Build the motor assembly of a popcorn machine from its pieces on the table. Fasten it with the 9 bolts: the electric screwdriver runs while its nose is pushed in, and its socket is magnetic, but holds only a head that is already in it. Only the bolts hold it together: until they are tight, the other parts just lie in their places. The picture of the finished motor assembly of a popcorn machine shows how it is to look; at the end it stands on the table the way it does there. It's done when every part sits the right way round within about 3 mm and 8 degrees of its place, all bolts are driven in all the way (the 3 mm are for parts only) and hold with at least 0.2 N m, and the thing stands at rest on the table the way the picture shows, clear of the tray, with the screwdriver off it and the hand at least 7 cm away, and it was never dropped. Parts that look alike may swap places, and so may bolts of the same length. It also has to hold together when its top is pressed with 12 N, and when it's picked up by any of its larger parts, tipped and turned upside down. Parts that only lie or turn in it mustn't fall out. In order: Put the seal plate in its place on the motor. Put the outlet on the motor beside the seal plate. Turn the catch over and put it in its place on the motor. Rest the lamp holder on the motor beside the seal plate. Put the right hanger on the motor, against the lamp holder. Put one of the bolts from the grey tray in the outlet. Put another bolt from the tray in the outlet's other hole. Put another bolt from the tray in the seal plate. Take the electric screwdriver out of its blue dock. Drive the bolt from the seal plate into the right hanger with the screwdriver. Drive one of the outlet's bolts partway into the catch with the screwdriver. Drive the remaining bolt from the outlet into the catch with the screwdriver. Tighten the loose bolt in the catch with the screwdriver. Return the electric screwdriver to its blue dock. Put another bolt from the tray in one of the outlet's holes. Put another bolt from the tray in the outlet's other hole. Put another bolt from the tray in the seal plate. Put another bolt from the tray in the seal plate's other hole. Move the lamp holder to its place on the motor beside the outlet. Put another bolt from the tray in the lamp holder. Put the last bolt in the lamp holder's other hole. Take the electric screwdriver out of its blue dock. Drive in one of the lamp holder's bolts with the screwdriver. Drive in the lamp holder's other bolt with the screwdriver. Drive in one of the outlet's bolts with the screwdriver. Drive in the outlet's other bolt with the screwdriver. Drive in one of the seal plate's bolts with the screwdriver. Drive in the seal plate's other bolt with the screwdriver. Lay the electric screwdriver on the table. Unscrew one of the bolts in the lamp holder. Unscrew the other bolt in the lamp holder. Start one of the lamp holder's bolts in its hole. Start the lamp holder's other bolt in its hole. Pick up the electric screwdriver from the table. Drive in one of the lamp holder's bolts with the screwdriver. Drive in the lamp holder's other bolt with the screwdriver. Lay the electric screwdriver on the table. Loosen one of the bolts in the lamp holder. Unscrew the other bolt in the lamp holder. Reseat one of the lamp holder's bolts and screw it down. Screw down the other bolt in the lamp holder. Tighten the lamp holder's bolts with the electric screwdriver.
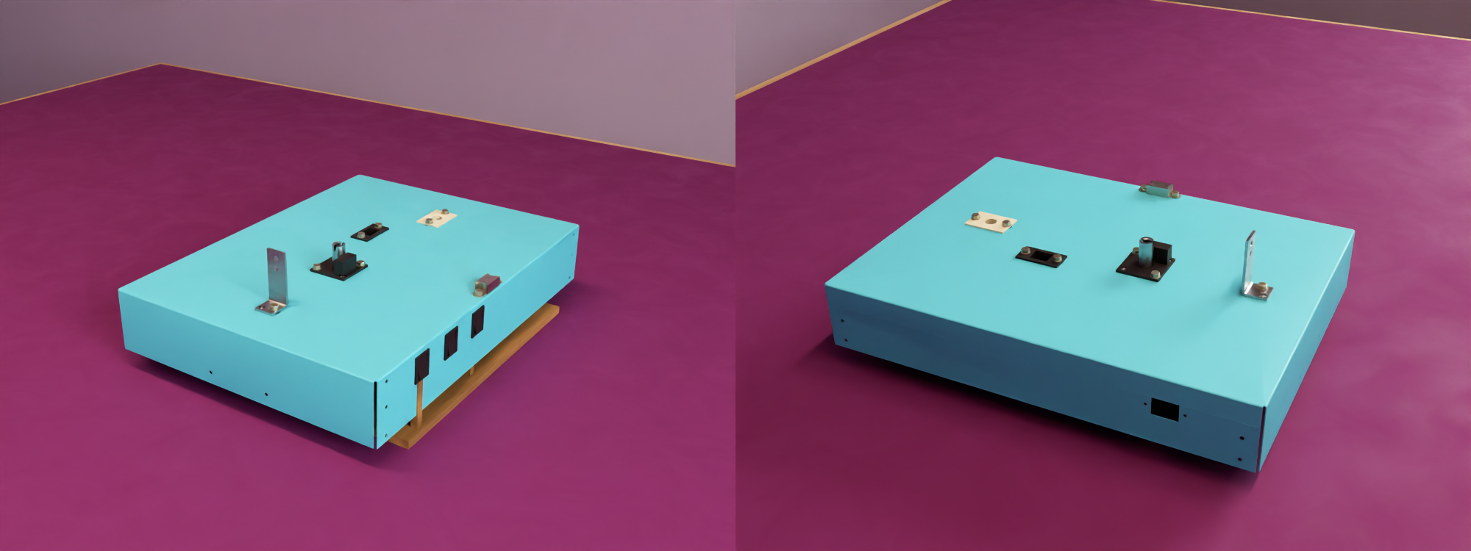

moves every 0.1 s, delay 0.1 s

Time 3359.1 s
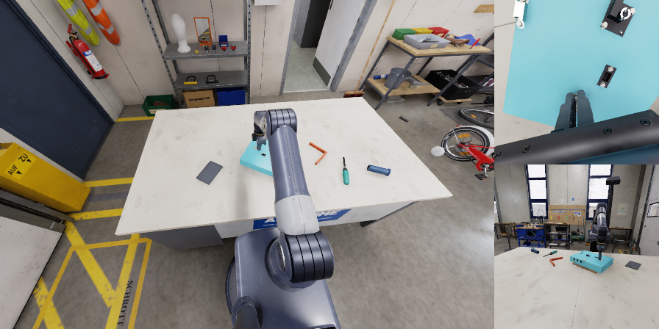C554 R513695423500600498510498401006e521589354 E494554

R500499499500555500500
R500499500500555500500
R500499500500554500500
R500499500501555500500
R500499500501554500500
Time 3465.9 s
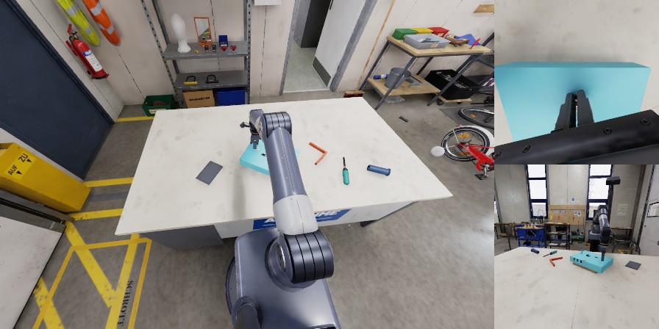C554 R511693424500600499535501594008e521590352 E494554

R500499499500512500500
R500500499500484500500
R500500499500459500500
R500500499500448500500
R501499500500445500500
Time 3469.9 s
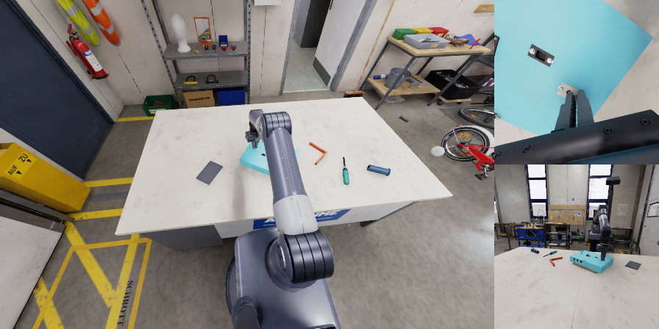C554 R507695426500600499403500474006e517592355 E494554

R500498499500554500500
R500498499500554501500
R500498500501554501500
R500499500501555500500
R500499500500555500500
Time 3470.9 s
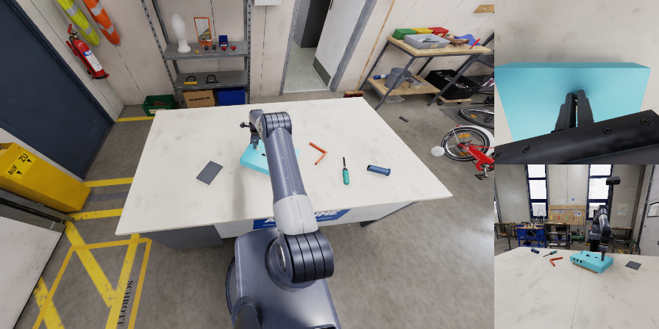C554 R507695426500600499535501594006e517592355 E494554

hold
R501499499500502501500
R501499499500499501500
R501499499500481500500
R500499499500459500500
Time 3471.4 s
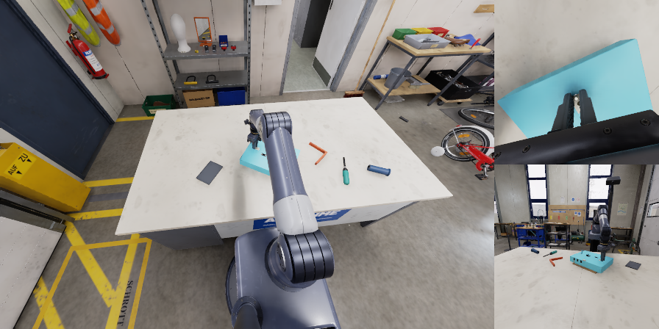C554 R507695426500600499551501586012e518592354 E494554

R500499499500448500500
R501500499500446500500
R501500499500446500500
R500499499500447500500
R500499499500464500500
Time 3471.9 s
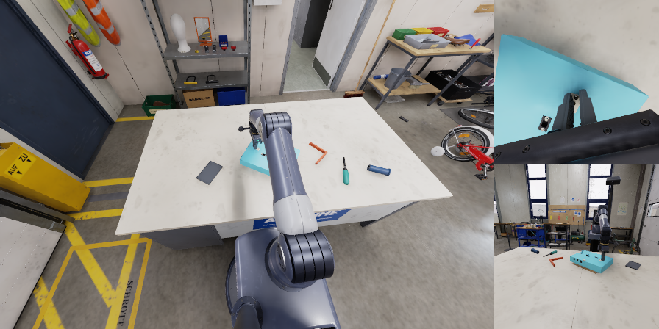C554 R507695426500600499457501590012e518592355 E494554

hold
hold
R501499499500500500500
hold
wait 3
R500499499500495501500
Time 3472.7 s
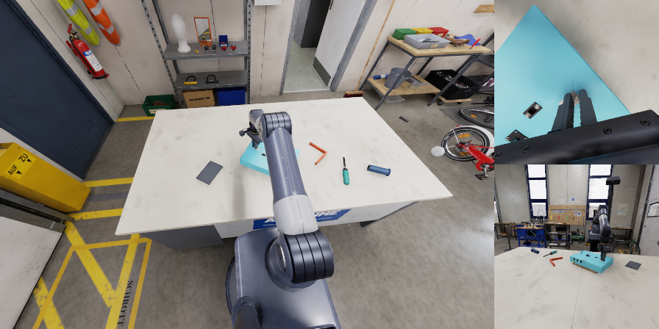C554 R507695426500600499438501578012e518592354 E494554

R500499500500475501500
R501499500500455500500
R501499499500446500500
R501499499500445500500
R501499499500446500500
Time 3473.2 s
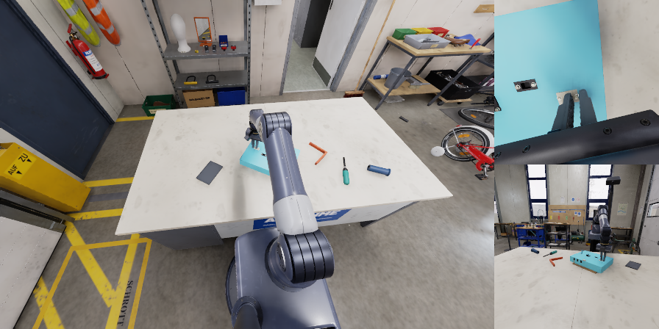C554 R507695426500600499402500522012e518593355 E494554

R500500499500445500500
R500500498500446500500
R500499498500445500500
R500499499500445500500
R500499500500444500500
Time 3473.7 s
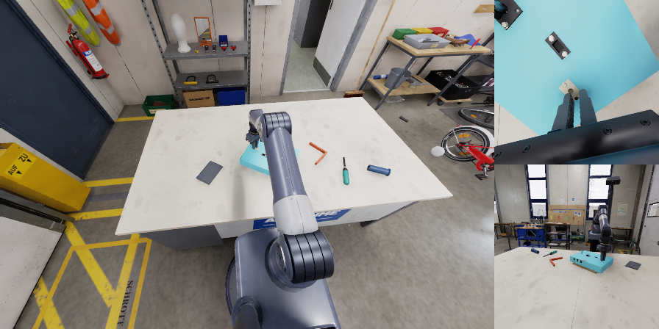C554 R507695426500600499440499420012e517592354 E494554

R501499499500445501500
R501499498500445501500
R501498499501446500500
R500498500501450500500
R500499500500471500500
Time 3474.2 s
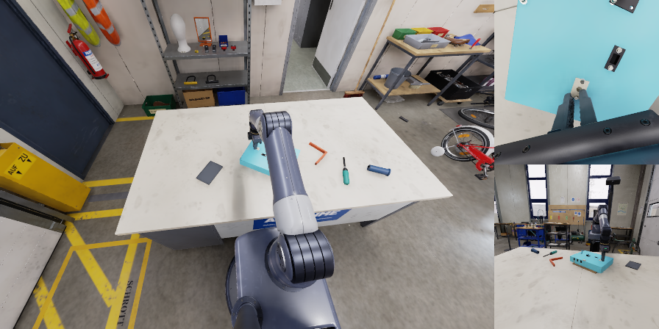C554 R507695426500600499537500407012e518592354 E494554

R501500499500490500500
hold
R500498500500501500488
R500499499
R500500499500500500500
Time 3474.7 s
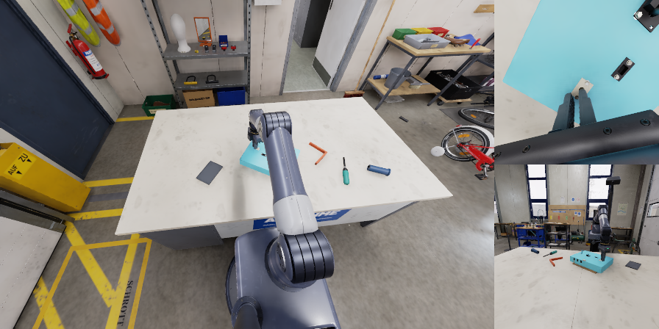C554 R507695426500600499544499410007e518592354 E494554

hold
R500500499500505500500
R501500499500526500500
R501500499500545500500
R500500499500553500500
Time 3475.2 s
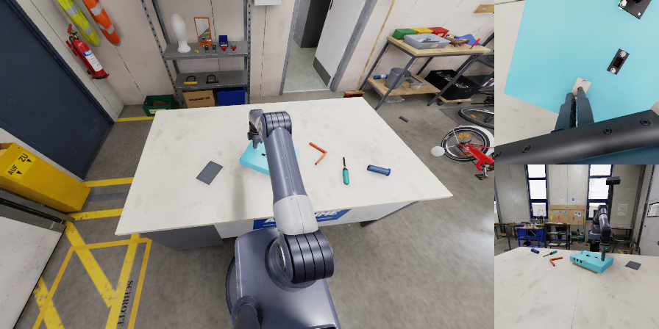C554 R507695426500600499519499402006e517592354 E494554

R500500499500554500500
R500500499500555500500
R500500499500556500500
R500500499500555500500
R500500499500554501500
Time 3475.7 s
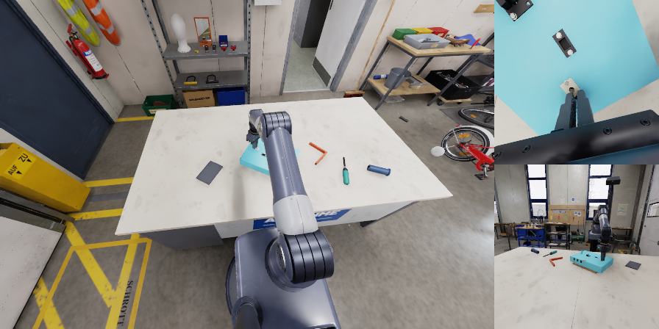C554 R507695426500600499419500441006e517592354 E494554

R500500499500555501500
R500500499500555500500
R500500499500556500500
R500500499500555501500
R500500499500554501500
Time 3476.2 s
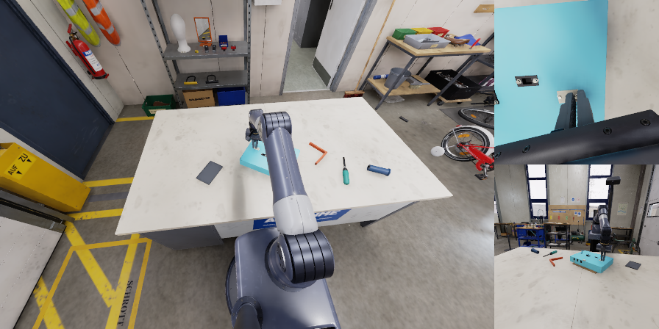C554 R507695426500600499405500532006e517592354 E494554

R500500499500555500500
R499500499500554500500
R499500500501555500500
R499500499501554501500
R500500499501555501500
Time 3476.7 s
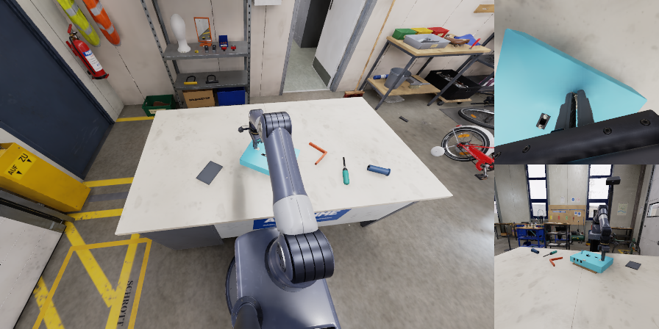C554 R507695426501600499479501598006e517592355 E494554

R500500500500555501500
R500499500500550500514
R500499500500529500505
hold
R501499499501501500500
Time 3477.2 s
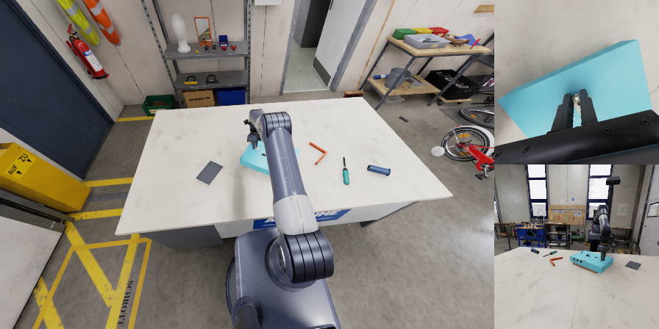C554 R507695426500600499555501584011e518592354 E494554

R501499499501495500500
R500499499500475500500
R500499499500455500500
R500499499500447500500
R501499499500445500500
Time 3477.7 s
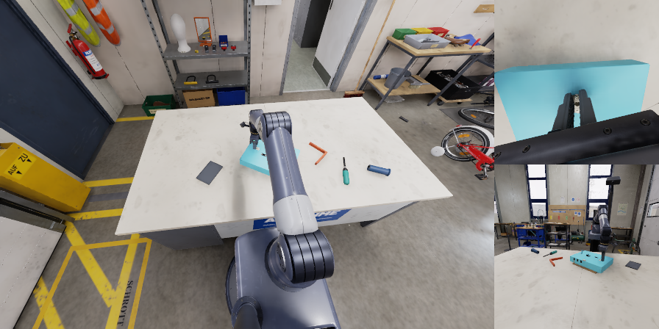C554 R507695426500600500501500600011e518592354 E494554

R501500499500445500500
R501500500500446500500
R501500500500446500500
R501499499500445500500
R500499499500446500500
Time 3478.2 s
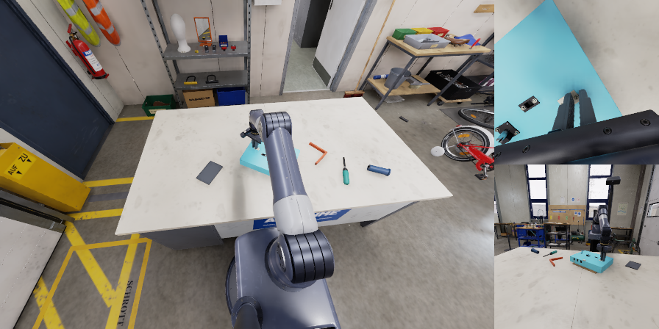C554 R507695426500600500420500559011e518592354 E494554

R500499499500445500500
R500499499500445500500
R501499499500445500500
R501499499500446500500
R501499499500445500500
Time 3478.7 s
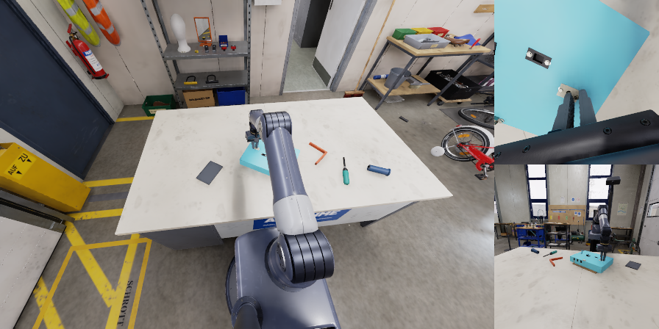C554 R507695426500600499408500460011e518592354 E494554

R500499499500445500500
R500499500500445500500
R501499500500445500500
R501499499500445500500
R501499499500446500500
